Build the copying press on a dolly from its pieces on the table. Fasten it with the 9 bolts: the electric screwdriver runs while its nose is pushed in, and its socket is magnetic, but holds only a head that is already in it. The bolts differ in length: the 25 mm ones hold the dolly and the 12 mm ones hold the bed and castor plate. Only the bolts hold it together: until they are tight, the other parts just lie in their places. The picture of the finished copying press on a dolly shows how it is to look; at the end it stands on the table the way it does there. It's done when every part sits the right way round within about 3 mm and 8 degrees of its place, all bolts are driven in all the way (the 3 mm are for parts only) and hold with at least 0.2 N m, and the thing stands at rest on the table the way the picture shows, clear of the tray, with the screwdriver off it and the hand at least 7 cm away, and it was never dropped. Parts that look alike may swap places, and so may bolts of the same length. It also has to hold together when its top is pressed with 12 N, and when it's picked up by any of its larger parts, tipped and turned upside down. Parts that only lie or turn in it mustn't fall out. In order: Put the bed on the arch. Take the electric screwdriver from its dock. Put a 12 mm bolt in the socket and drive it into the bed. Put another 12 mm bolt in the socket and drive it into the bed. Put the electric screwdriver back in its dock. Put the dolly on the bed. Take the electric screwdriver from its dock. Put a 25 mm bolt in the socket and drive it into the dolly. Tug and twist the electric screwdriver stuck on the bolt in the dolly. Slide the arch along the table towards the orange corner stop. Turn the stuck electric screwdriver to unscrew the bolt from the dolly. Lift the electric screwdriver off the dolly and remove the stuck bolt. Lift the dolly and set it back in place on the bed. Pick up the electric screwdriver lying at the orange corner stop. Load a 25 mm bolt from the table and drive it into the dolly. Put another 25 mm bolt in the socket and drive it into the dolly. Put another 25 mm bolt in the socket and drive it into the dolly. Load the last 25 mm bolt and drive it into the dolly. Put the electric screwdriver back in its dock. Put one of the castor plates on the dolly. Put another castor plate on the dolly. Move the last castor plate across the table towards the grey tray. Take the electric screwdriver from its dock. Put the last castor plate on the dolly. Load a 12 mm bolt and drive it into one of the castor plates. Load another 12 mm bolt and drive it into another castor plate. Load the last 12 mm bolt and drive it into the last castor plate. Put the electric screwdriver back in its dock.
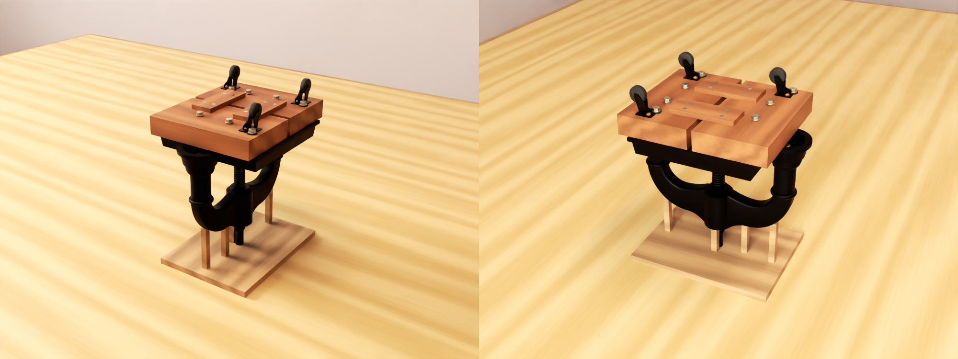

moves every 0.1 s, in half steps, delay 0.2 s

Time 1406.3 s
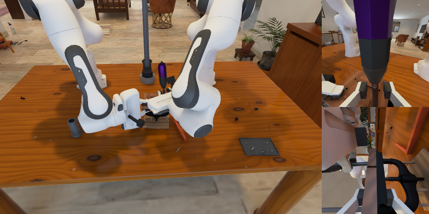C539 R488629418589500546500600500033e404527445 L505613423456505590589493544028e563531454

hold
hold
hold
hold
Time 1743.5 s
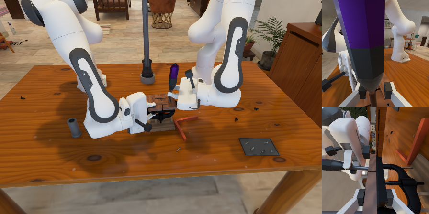C539 R496629412589500546500600500034e406532442 L510611421402498521521500598029e576511475

L504500501496554501500
L503500503496554501500
L504500504496554501500
L504500504496554501500
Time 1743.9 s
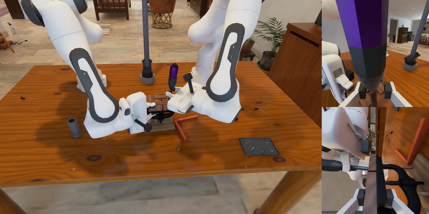C539 R496629412589500546500600500034e406532442 L511611422418498558558503582029e578519464

L503500503496552501500
L501500501496544501500
L500498503497532503500
L499498501499518501500
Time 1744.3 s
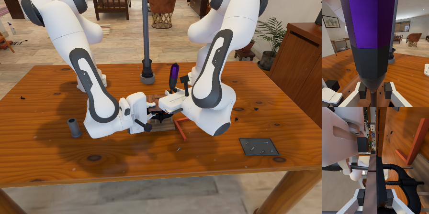C539 R496629412589500546500600500034e406532442 L512611422446501584584505554029e575529455

L499500501500506500470
hold
hold
hold
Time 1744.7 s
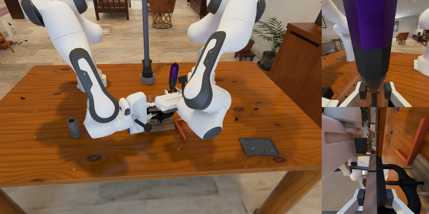C539 R496629412589500546500600500034e406532442 L513611422456501590590506544021e573532452

hold
L503500497500494500500
L501500496499486499500
L503500494499474499500
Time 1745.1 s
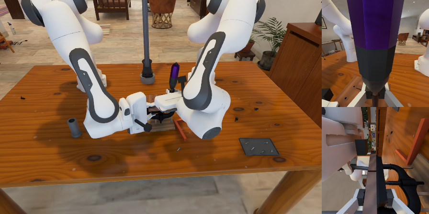C539 R496629412589500546500600500034e406532442 L512611423456500590590507544011e573533452

L503500497499466499500
L503500497499462499500
L500500497499464499500
L501500496500464497500
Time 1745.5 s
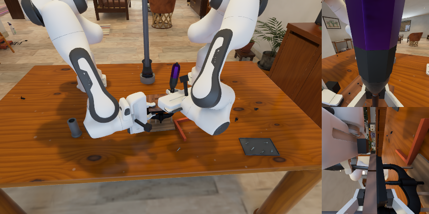C539 R496629412589500546500600500034e406532442 L511611423439500579579507561011e575528456

L503500497500462497500
L504500496500464497500
R500500500 L503500497499462499500
L503500497499462499500
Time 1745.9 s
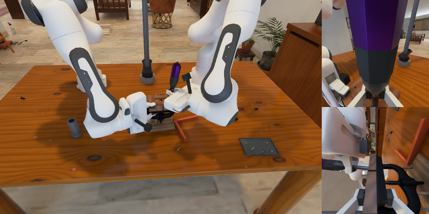C539 R496629412589500547499600500034e406532442 L511611422419500559558507581011e578520464

L506498497500464497500
L507498496500464497500
L504498496501462499500
L506500497501464499500
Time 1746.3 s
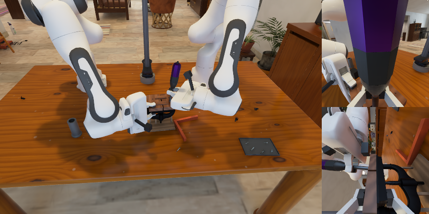C539 R496629412589500546500600500034e406532442 L510611422407500538538507592011e578515469

L504500499500464497500
L504500499500462497500
L504500499501462499500
L506502500501464499500
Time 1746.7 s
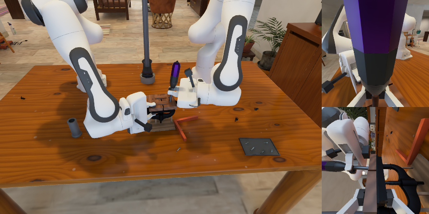C539 R496629412589500546499600500033e406531442 L510611421401500512512507599011e577510476

L504502501500464500500
L504502501501462499500
L504502501501462499500
L506500503500464497500
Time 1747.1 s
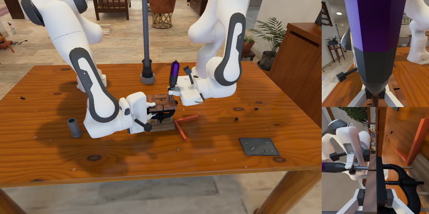C539 R496629412589500546500600500033e406532442 L510611420402499482482506598011e574505485

L506500503503466497500
L506500503503470497500
L504502504500478497500
L504502504501488499500
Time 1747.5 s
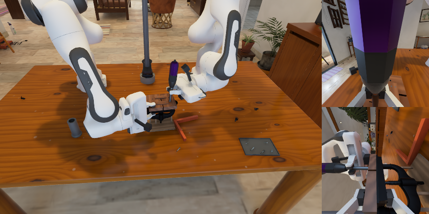C539 R496629412589500546500600500033e406531442 L510611420408500460460506592011e571503490

hold
hold
hold
hold
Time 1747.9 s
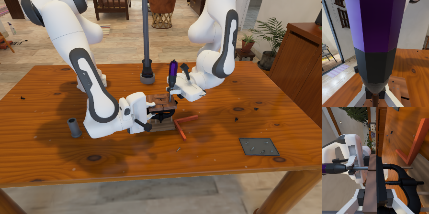C539 R496629412589500546500600500033e406532442 L510611420411500454454507588011e569502492

hold
hold
hold
hold
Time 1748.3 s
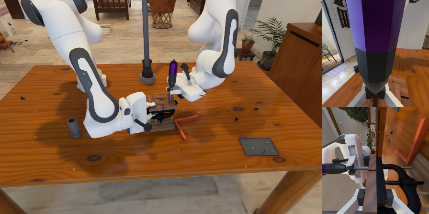C539 R496629412589500546500600500034e406532442 L510611420411500454454507588010e569502493

hold
hold
hold
hold
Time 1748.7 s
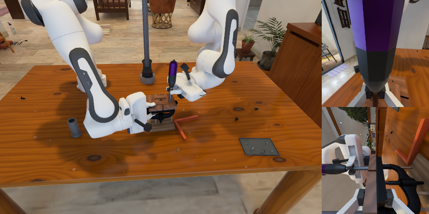C539 R496629412589500546500600500034e406532442 L510611420411500454454507588011e569502493

hold
hold
hold
hold
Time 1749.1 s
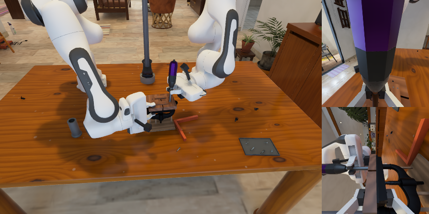C539 R496629412589500546500600500033e406532442 L510611420412500453453507588011e569502492

hold
hold
hold
hold
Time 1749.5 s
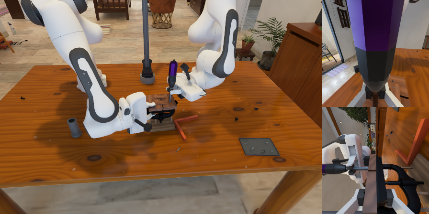C539 R496629412589500546500600500034e406532442 L510611420411500454454507588011e569502493

hold
hold
hold
hold
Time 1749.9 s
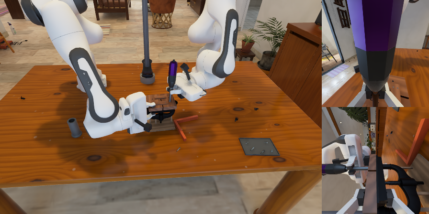C539 R496629412589500546500600500034e406532442 L510611420412500453453507588011e569502493

hold
hold
hold
hold
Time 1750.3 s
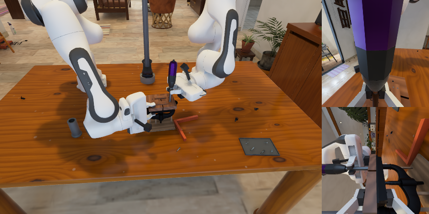C539 R496629412589500546500600500034e406532442 L510611420412500453453507588011e569502493

hold
hold
hold
hold
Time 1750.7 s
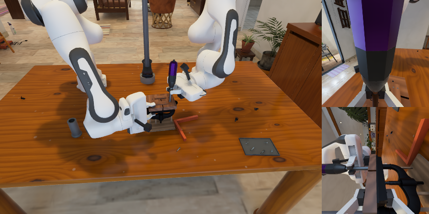C539 R496629412589500546500600500034e406532442 L510611420412500453453507588011e569502493

hold
hold
hold
hold
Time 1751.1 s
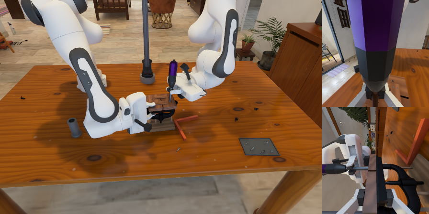C539 R496629412589500546500600500034e406532442 L510611420412500453453507588011e569502492

hold
hold
hold
hold
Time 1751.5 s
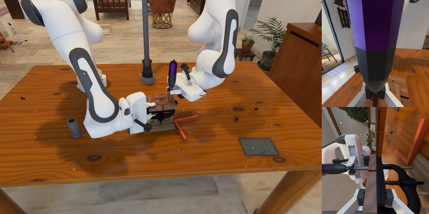C539 R496629412589500546500600500034e406532442 L510611420411500454454507588011e569502493

hold
hold
hold
hold
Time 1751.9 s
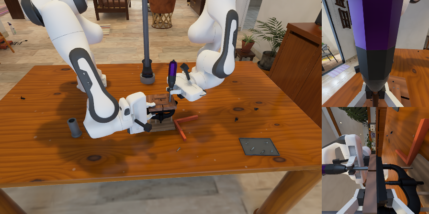C539 R496629412589500546500600500034e406532442 L510611420412499453453507588011e569502492

hold
hold
hold
L503502503501500499519
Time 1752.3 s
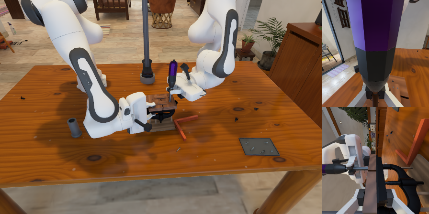C539 R496629412589500546500600500034e406532442 L510611420412500453453507588011e569502493

hold
hold
hold
hold
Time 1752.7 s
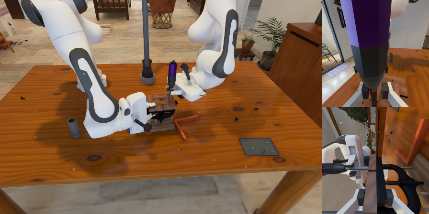C539 R496629412589500546500600500034e406532442 L511611420412500453454507588030e569502493

hold
L499500501500506500500
L499500501500516500500
L499500501499530499500
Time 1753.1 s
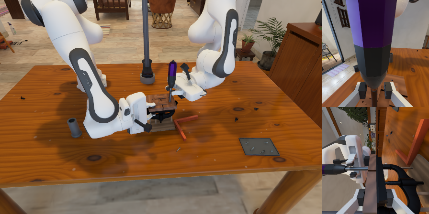C539 R496629412589500546500600500033e406532442 L511611420411501454454506589030e569502493

L499498501497544497500
L499500504499552496500
L501500504499552496500
L501500504497554497500
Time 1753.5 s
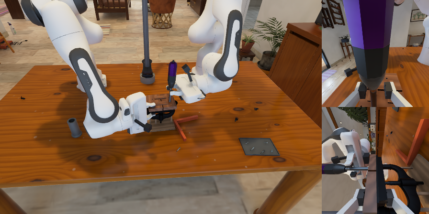C539 R496629412589500546500600500033e406532442 L510611421403502477478508597030e572504488

L500500503497554497500
L500502503499554496500
L499500504496554496500
L501500504496554496500
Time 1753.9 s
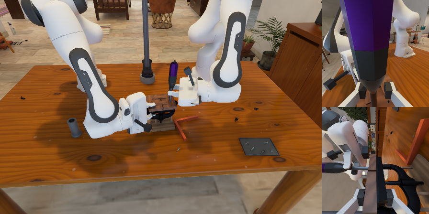C539 R496629412589500546500600500033e406532442 L510611422402504517517509598030e576508479

L501500504497554497500
L501502504499552496500
L501502504499552496500
L501502504496554496500
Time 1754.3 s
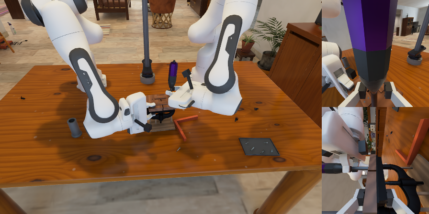C539 R496629412589500546500600500033e406532442 L511611423416508554554510583030e577515469

L501502504496554496500
L500500503497548497500
L500500500500538497500
L499500501499524499500
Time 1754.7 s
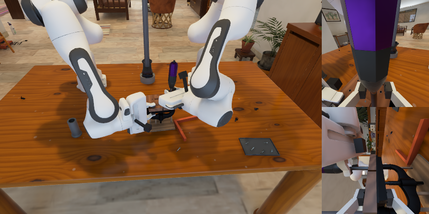C539 R496629412589500546500600500033e406532442 L512612424443513581582509556030e574522461

L499500501500510500500
L499498501501502501470
hold
hold
